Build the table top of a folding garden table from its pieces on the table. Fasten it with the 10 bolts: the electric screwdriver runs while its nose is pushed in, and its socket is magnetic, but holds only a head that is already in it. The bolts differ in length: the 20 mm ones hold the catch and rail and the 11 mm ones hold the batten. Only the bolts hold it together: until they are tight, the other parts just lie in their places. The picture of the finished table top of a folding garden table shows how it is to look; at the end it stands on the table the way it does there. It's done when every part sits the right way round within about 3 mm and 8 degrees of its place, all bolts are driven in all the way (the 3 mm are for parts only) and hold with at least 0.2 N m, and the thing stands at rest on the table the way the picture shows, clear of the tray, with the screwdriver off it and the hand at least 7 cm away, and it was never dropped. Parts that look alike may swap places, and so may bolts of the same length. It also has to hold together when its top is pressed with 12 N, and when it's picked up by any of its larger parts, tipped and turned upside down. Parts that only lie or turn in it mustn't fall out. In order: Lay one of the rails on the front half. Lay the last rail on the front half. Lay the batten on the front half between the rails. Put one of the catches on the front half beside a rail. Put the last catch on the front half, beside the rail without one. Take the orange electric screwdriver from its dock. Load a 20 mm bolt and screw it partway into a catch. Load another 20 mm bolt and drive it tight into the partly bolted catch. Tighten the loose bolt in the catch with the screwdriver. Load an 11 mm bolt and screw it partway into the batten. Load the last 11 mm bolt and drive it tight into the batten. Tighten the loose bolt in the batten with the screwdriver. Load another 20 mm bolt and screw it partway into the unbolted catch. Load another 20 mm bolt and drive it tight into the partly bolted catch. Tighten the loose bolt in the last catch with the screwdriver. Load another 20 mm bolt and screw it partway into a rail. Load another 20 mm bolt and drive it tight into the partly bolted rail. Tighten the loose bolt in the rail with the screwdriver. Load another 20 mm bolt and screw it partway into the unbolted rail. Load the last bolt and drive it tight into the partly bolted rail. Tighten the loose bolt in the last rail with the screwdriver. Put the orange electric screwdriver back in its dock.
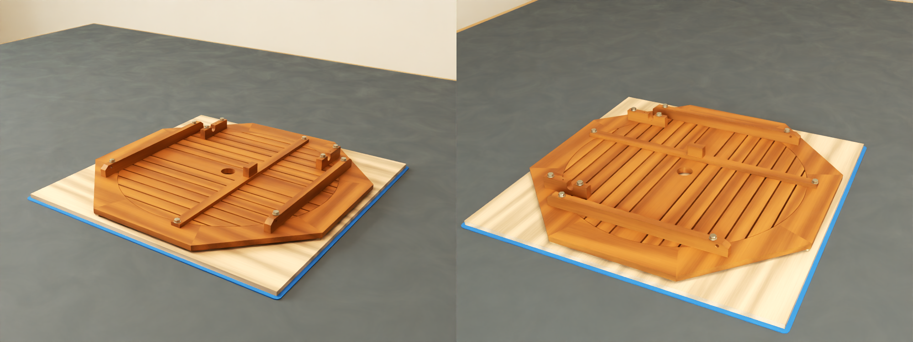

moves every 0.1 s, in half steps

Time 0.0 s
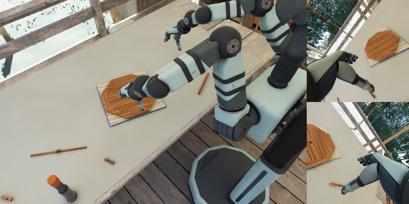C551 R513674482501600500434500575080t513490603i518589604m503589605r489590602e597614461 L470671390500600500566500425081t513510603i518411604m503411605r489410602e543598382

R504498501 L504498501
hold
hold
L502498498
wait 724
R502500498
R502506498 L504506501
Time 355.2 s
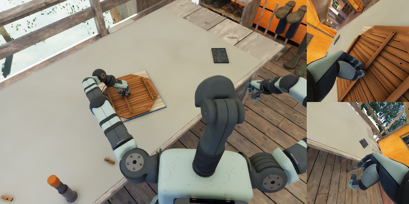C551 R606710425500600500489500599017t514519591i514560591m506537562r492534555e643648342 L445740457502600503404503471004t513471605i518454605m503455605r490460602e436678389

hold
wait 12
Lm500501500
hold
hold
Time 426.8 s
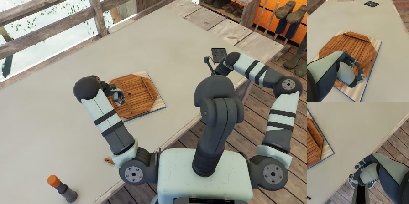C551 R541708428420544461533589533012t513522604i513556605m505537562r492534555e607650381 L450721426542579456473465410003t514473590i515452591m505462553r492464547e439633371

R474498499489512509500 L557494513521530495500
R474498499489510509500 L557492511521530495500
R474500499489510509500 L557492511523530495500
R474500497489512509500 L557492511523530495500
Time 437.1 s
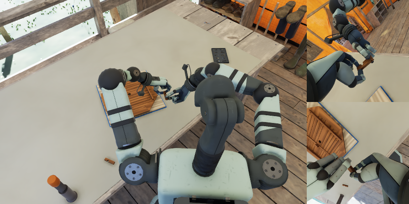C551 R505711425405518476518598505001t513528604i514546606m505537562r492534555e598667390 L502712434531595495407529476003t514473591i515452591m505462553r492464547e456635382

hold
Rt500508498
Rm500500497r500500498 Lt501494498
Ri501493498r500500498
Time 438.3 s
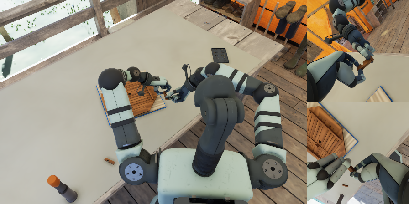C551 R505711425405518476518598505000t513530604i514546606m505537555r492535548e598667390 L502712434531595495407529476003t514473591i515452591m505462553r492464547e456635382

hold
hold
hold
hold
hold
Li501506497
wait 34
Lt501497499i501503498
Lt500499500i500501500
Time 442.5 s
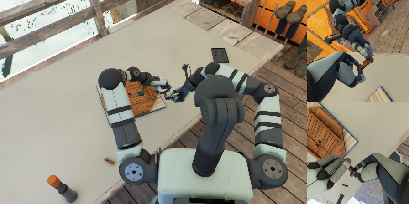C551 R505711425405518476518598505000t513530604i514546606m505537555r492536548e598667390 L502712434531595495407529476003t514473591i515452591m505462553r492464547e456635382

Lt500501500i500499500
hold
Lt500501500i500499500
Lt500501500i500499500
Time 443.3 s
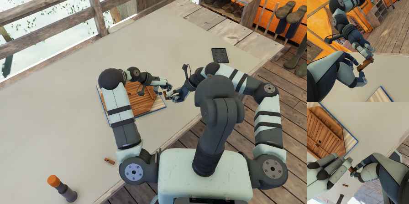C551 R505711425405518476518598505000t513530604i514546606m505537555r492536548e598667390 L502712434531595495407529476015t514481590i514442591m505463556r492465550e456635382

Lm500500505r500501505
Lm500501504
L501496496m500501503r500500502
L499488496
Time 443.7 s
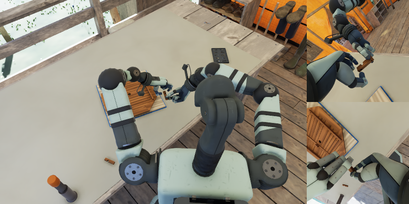C551 R505711425405518476518598505000t513530604i514546606m505537555r492536548e598667390 L502712434531595495407529476016t514481591i514441591m505463561r492466555e456634381

L494478497m500500501
L490464499
L488454498
L488450500
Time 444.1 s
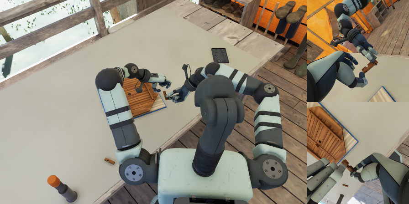C551 R505711425405518476518598505000t513530604i514546606m505537555r492536548e598667390 L501707434531595495407529476016t514481591i514441591m505464562r492466555e454632378

L490458499
L492470499
L496482499
hold
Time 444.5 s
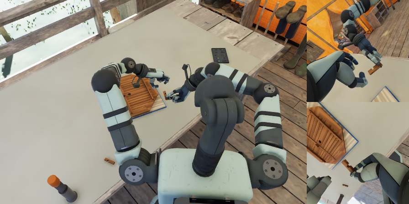C551 R505711425405518476518598505000t513530604i514546606m505537555r492536548e598667390 L498699435531595495407529477016t514481591i514441591m505464562r492466555e452630376

hold
hold
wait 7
B500501505
B499503515
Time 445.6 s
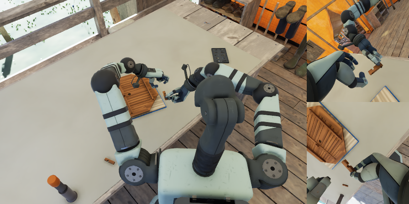C551 R505711425405518476518598505000t513530604i514546606m505537555r492536548e597667390 L498699435531595495407529476016t514481591i514441591m505464562r492466555e452630376

B497506527
B496508537
L495498495500500500500 B496510547
B495511556
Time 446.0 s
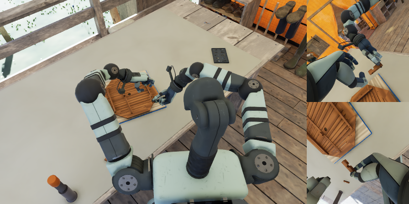C551 R486711420409518464517598507000t513530604i514546606m505537555r492536548e584667396 L477698428531595499411528465016t514481591i514441591m505464562r492466555e441630366

B494513564
B493515570
B493516575
L501498496 B492516578
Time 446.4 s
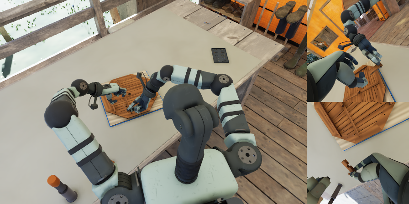C551 R455711406419518445515598511000t513530604i514546606m505537555r492536548e558667403 L445699412530595506421528446016t514481591i514441591m505464562r492466555e424630344

B492516579
B492516579
B493515576
B493514571
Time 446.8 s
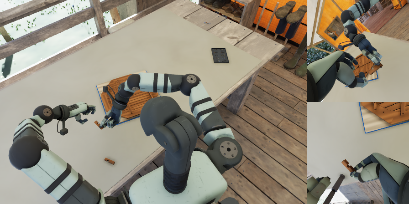C551 R430711386432518429513598514000t513530604i514546606m505537555r492536548e527667405 L419699390529595512433529431016t514481591i514441591m505464562r492466555e411630316

B494513566
B495512559
B495511551
B496509541
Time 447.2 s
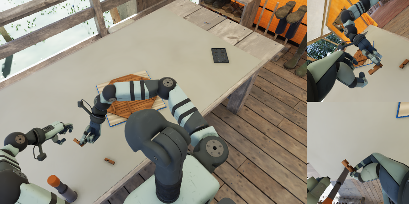C551 R410711363447518417510598516000t513530604i514546606m505537555r492536548e504667401 L398699365526595517448529419016t514481591i514441591m505464562r492466555e406630293

B497506530
B499504519
hold
hold
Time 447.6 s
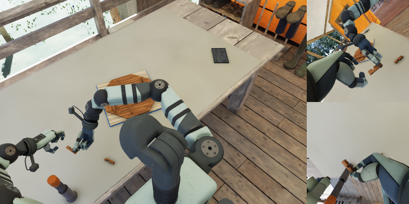C551 R406711357451518415509598516000t513530604i514546606m505537555r492536548e496667399 L394698359525595518452529417016t514481591i514441591m505464562r492466555e404630285

hold
hold
hold
hold
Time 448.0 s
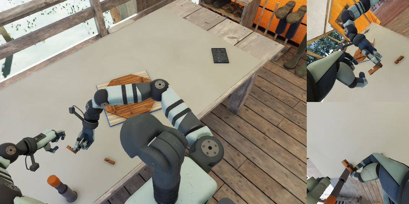C551 R406711357451518415509598516000t513530604i514546606m505537555r492536548e496667399 L394699359525595518452528417016t514481591i514441591m505464562r492466555e404630285

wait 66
Ri501494498
hold
hold
R506500503502500498500t500506498
R511500509502502496500t500505498i501495498r500500501
R522502519505504493500m500500501
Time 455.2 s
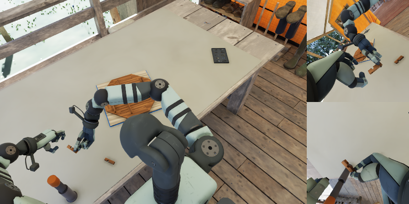C551 R407711358450520415510598517000t513530604i514546606m505537555r492536548e496666399 L394699359525595518452528417016t514481591i514441591m505464562r492466555e404630285

R534504533509506489500i501496499
R545506544516508484500t501505499r500499501
R556508554519510478500m500500501
R563508561521510475500i500495498
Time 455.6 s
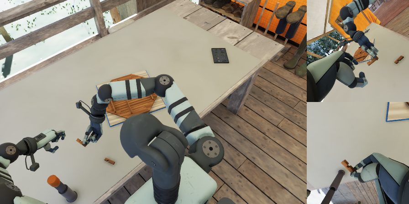C551 R416713368449534421523594526000t513530604i514547606m505537556r492535549e501661400 L394699359525595518452528417016t514481591i514441591m505464562r492466555e404630285

R564510569522512473500t500504499r500500501
R563510571522512473500
R565512571524512473500t501504499e511460489
R566512569524512473500m500500501e510452483
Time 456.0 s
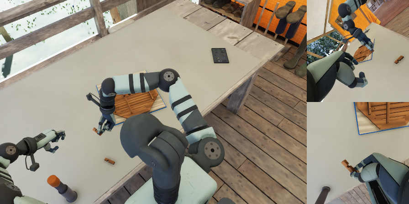C551 R430716384451556433544582537000t513530604i514546606m505537556r492535550e505652399 L394699359525595518452528417016t514481591i514441591m505464562r492466555e404630285

R568512567524514473500e507452479
R566512567524514473500e499458476
R564512569524512473500t500504499e490462470
R562512570522512473500i501496499
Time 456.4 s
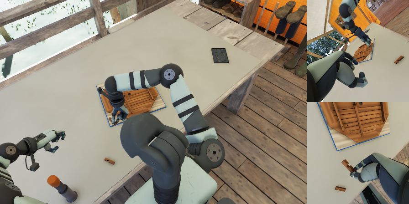C551 R444720399459576449563564545000t513530604i514546605m505537557r492535550e506643395 L394699359525595518452528417016t514481591i514441591m505464562r492466555e404630285

R562514570522512473500e475480473
R563516571524512473500
R564514569524512473500e471494478
R564516569524512473500e465500477
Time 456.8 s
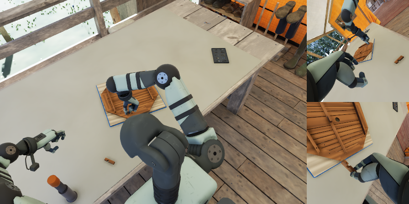C551 R458724415472590466578542547000t513530604i514546606m505537557r492535550e502639390 L394698359525595518452528417016t514481591i514441591m505464562r492466555e404630285

R562516568524512473500
R562516568524514473500
R562518566524514473500e457528486
R558516564523512475500t501504499
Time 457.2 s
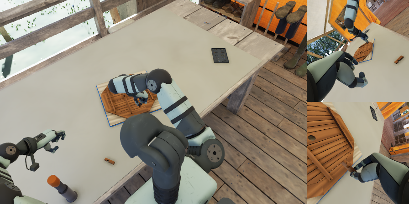C551 R471728431489598484589517543000t513530604i514546606m505537557r492535550e495642387 L394699359525595518452528417016t514481591i514441591m505464562r492466555e404630285

R553514559521510477500
R544520550517508480500
R534528537512506485500
R522532521507504491500
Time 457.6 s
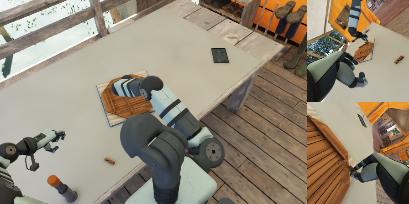C551 R480731442502600496592500539000t513530604i514546606m505537557r492535550e489651388 L394698359525595518452528417016t514481591i514441591m505464562r492466555e404630285

R511532507504502497500
R504528501
R502522498
R502514498
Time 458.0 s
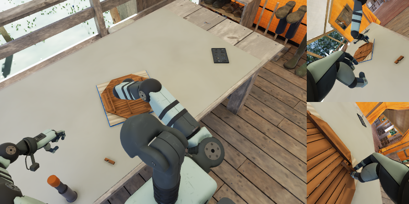C551 R482738444505600499593496538000t513530604i514546606m505537557r492535550e488656389 L394698359525595518452528417016t514481591i514441591m505464562r492466555e404630285

hold
hold
hold
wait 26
Rt501504499
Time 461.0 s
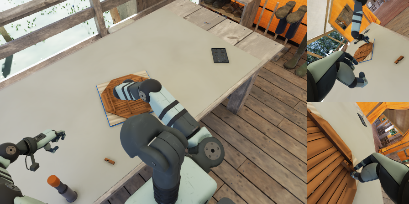C551 R482739444505600499593496538000t513530604i514546606m505537557r492535550e488656389 L394699359525595518452528417016t514481591i514441591m505464562r492466555e404630285

hold
hold
hold
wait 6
R502500498502502500500
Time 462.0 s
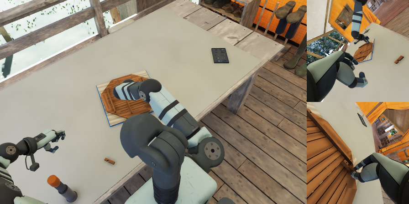C551 R482739444505600499593496538000t513530604i514546606m505537557r492535550e488656389 L394699359525595518452528417016t514481591i514441591m505464562r492466555e404630285

R500502498506504499500
R501504496506504499500
R502506496506504499500
R502506496
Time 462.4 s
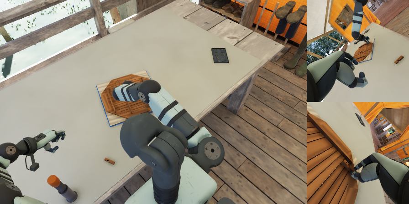C551 R482740444506600503594494535000t513530604i514546606m505537557r492535550e487657389 L394699359525595518452528417016t514481591i514441591m505464562r492466555e404630285

R502506496
R502504498502500500500
hold
hold
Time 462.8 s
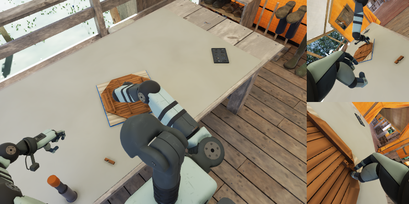C551 R482741444506600504594493534000t513530604i514546606m505537557r492535550e487658389 L394699359525595518452528417016t514481591i514441591m505464562r492466555e404630285

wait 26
Rt501503499i500497499
Rt500501500i500499500
Rt500499500i500501500
hold
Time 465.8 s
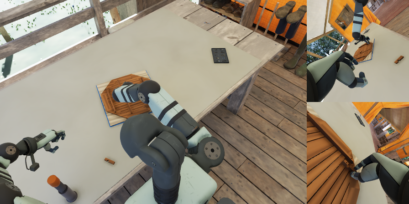C551 R482741444506600504594493534000t513529605i514547606m505537557r492535550e487658389 L394699359525595518452528417016t514481591i514441591m505464562r492466555e404630285

Rt500499500i500501500
Rt500499500i500501500
Rt500496500i500504500
Rt500493500i499508500m500500502r500500502
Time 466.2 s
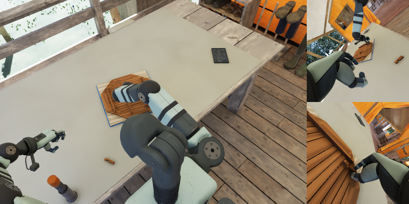C551 R482741444506600504594493534004t513527604i514550606m505537557r492535550e487658389 L394699359525595518452528417016t514481591i514441591m505464562r492466555e404630285

Rt500495500r500499503
Rm500500502r500499504
Rm500500502
Rm500500502r500500502
Ri500500499
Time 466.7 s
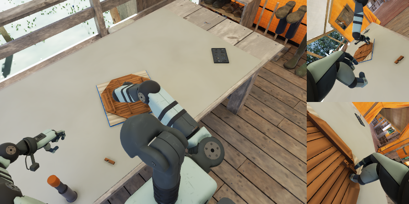C551 R482741444506600504594493534011t513523604i513555605m505537561r492534555e487658389 L394699359525595518452528417016t514481591i514441591m505464562r492466555e404630285

Rm500500502
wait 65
R502496498
R504490499
R504476499
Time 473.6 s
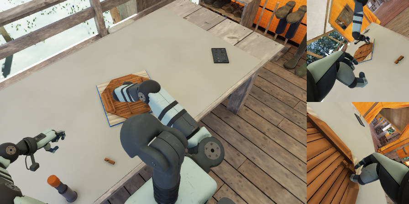C551 R482740444506600504594493535011t513523604i513555605m505537562r492534555e487657389 L394699359525595518452528417016t514481591i514441591m505464562r492466555e404630285

R502462498
R502452498e494474481
R502450498
R502456496
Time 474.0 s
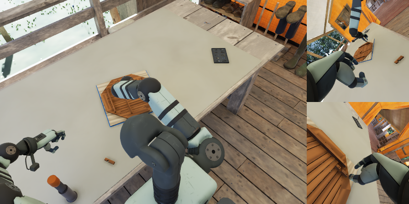C551 R482730444506600504594493534011t513523604i513555605m505537562r492534555e487651386 L394699359525595518452528417016t514481591i514441591m505464562r492466555e404630285

R502470498
R502482500
hold
hold
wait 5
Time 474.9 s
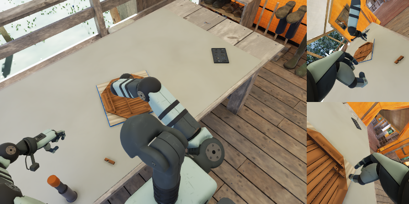C551 R482727444506600504594493534011t513523604i513555605m505537562r492534555e487649385 L394699359525595518452528417016t514481591i514441591m505464562r492466555e404630285

R502498498
hold
Rt499499500i499502501
Rt500491501i499511502
Rt499480501i499521501
Rt500472499i500526499
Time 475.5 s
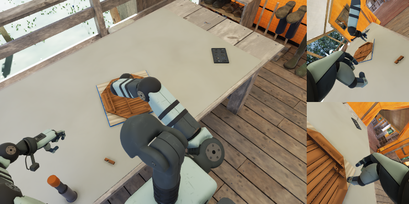C551 R482727444506600504594493534031t512510606i512571607m505537562r492534555e487649385 L394699359525595518452528417016t514481591i514441591m505464562r492466555e404630285

R502500498t500475498i500522497
Ri501513497
hold
hold
hold
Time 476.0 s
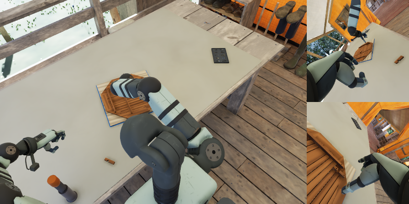C551 R482727444506600504594493534059t512490603i513586605m505537562r492534555e487649385 L394699359525595518452528417016t514481591i514441591m505464562r492466555e404630285

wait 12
R502498496498498500500t500508501i500496500
R501498494496496501500t500511498i500493497
R497496490492490501500t500513493i500491493
R494496483488484500500t500511488i500492489
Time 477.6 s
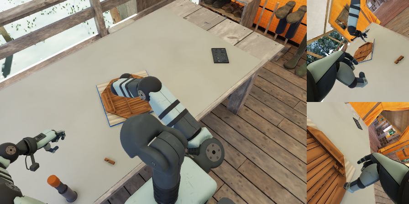C551 R481727443505600501592495538043t513501602i513577603m505537562r492534555e488647384 L394699359525595518452528417016t514481591i514441591m505464562r492466555e404630285

R491494479482478500500t500510489i500493488
R489494474478474501500t500510493i500492492
R487494472478472501500t501511497i501491496
R487494474478472501500t501509499i501490499
